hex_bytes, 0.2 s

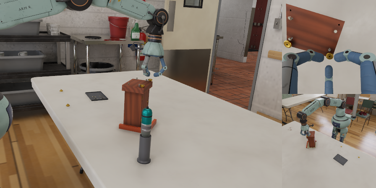R 57 275 1166, -5 100 -8, 55 9 83, 26, tips 0 -21 132, 18 10 132, -18 10 133. Base. Camera 494, 2 29 96, 100 -6 0

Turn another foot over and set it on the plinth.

84D7EA7A88048177C5D1C800800800800800800800800800800800800
